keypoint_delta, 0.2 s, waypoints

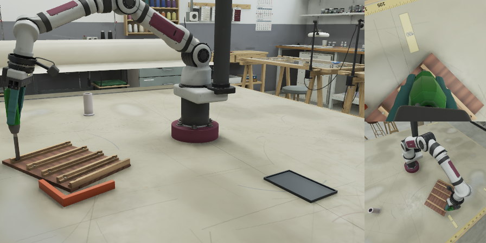R -459 241 919, -25 97 -2, -7 0 100, 29. Camera 379, 0 26 97, 100 0 0

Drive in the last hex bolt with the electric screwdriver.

R501504500498500529502500471
